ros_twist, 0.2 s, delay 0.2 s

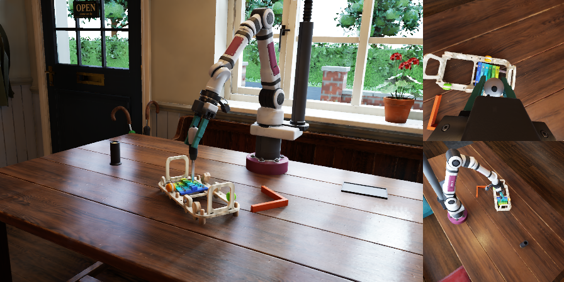R 389 -123 171, 38 -19 -91, -47 -88 -1, 35. Camera 1375 488 471, -85 -46 -24, -49 87 3

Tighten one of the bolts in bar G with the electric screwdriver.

twist: {linear: {x: -0.003, y: -0.001, z: 0.010}, angular: {x: 0.00, y: 0.00, z: 0.00}}
gripper: {position: 0.025}
